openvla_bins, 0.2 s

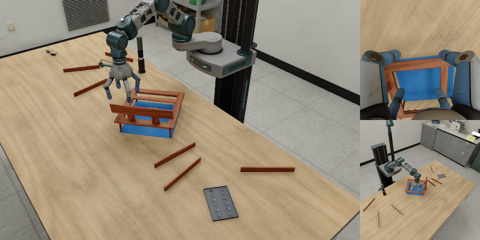R -269 -132 1550, 0 79 61, 88 -29 38, 116, tips 0 -68 157, 68 0 157, 0 68 157, -68 0 157. Base. Camera 1746, 0 -79 -61

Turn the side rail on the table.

130 134 132 128 131 130 185 128 128 128 128 128 128 128 128 128 128 128 128 128 128 128
